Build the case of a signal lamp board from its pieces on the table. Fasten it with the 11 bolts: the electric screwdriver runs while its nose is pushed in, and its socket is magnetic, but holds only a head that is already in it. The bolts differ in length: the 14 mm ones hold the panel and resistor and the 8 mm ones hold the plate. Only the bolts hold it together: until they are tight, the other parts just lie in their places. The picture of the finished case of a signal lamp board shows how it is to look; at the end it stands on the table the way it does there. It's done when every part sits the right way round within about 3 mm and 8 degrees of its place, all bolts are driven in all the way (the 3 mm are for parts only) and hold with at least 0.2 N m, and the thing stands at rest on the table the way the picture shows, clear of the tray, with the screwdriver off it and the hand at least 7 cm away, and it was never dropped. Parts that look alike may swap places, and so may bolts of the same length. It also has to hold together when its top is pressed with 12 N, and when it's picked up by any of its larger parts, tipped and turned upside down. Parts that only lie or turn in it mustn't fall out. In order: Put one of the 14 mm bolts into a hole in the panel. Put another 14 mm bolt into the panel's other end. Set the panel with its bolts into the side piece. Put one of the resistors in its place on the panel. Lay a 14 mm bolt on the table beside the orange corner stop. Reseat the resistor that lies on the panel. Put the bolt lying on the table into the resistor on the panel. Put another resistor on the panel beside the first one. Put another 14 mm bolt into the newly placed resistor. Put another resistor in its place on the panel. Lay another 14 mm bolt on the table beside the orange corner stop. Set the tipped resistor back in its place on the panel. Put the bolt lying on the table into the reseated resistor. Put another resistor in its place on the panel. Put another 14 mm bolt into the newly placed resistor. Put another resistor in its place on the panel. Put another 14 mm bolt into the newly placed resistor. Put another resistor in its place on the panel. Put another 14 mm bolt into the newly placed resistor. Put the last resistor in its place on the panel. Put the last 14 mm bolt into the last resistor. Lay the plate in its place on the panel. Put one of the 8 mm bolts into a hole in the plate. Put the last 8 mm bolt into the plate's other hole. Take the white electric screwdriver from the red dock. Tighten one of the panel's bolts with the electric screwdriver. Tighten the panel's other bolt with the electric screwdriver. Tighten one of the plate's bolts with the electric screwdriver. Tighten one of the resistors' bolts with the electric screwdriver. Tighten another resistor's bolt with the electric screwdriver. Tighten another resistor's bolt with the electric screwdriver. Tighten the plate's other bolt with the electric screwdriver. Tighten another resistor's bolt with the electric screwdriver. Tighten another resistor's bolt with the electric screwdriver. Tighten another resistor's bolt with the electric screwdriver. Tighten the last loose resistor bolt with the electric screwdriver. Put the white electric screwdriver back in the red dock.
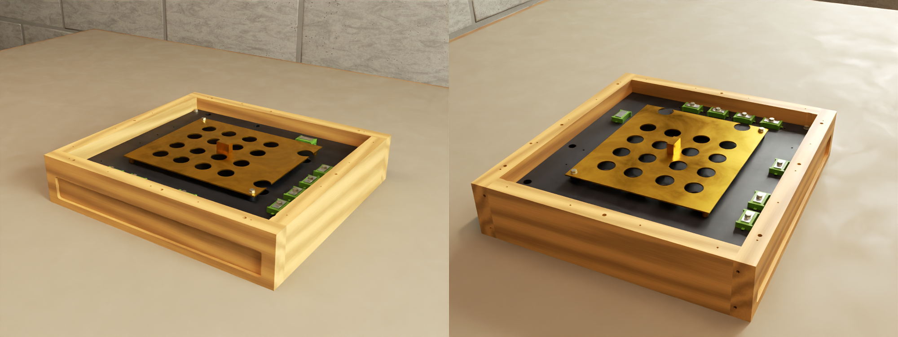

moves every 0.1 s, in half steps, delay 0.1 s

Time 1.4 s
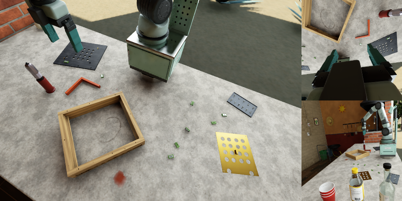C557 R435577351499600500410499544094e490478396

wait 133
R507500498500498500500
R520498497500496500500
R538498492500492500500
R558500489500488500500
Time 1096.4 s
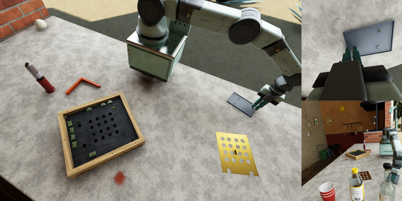C557 R657657343488599488430500572011e595566378

R501506501
R500506500
R500506500
R501504499
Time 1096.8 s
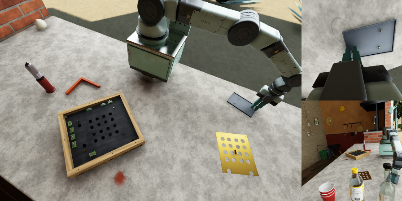C557 R657658343488599488430500572011e595567378

R500504500
R500504500
R500504500
R500506500
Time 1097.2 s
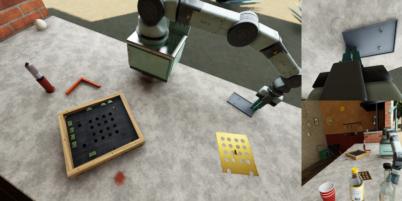C557 R657659343488599488430500572010e595569378

hold
R500500500
hold
R500500500
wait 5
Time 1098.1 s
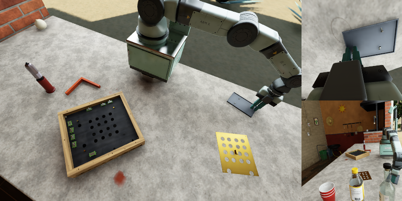C557 R657659343488599488430500572011e595569378

R499500501
R497502503
hold
R499504501
R499506501
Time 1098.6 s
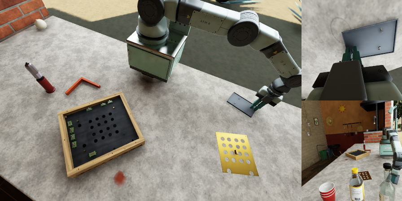C557 R657659343488599488430500572011e595568378

R500500500
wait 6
R499500501
R497500503
hold
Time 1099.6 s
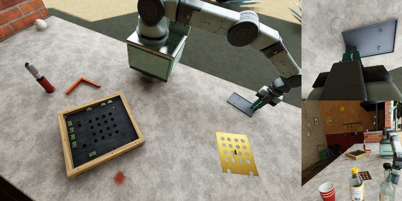C557 R657659344488599488430500572011e595568378

R499502501
hold
R499504501
R500504500
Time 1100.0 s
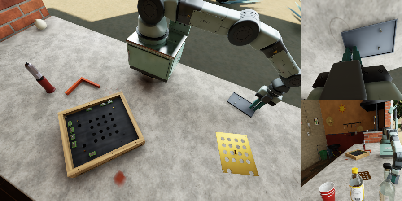C557 R657659344488599488430500572011e595567378

R500504500
R500504500
R500504500
R500500500
hold
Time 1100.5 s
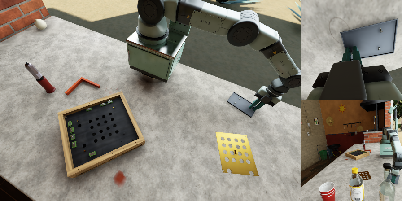C557 R657660344488599488430500572011e595568378

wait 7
R500500500500500500489
hold
hold
hold
hold
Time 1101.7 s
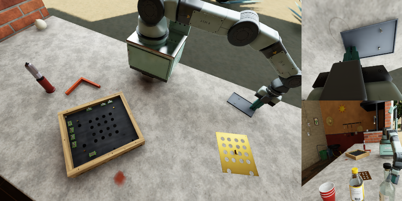C557 R657660344488599488430500572006e595568378

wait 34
R500492500
R499484499500498500500
R493484499500486500500
R484490499500470500500
R480494500500460500500
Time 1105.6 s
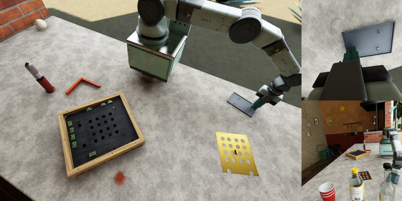C557 R656658344488599488427500568006e595563378

R479500502500458500500
R483502503500466500500
R489502503500478500500
R493502502500488500500
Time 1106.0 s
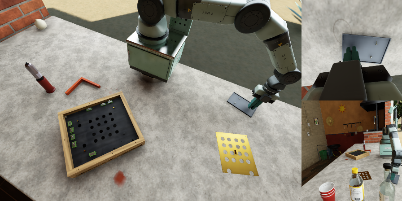C557 R652657344492599485410500545006e593553377

R497500500500494500500
hold
hold
hold
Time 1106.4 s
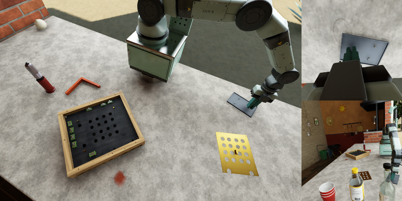C557 R651657344493599484408500539006e593551377

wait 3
R500504500
R500508500
R500508500
R500506500
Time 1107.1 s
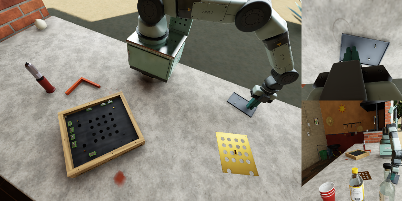C557 R651659344493599484408500539006e593552377

R500504500
R500504500
R500504500
R500506500
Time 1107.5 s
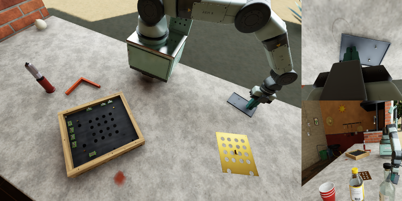C557 R651660344493599484408500539006e593553377

hold
R500504500
R500500500
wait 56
R500500500500500500514
R500500500500500500505
hold
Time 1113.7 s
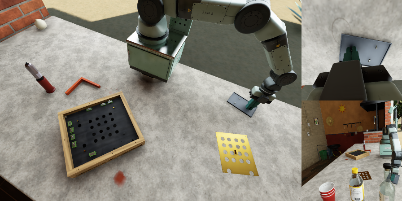C557 R651660344493599484408500539006e593554377

hold
hold
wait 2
R500492500
R500482500
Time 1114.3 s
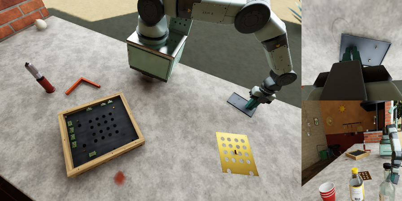C557 R651660344493599484408500539011e593554377

R501472499492498503500
R500466500482494505500
R500472503470488510500
R501480499462486513500
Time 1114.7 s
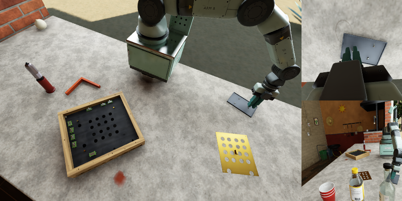C557 R651654344492596475407501536011e594549380

R503490500466488512500
R500496500476492510500
R500500500486496506500e507514518
R501502501493498502500
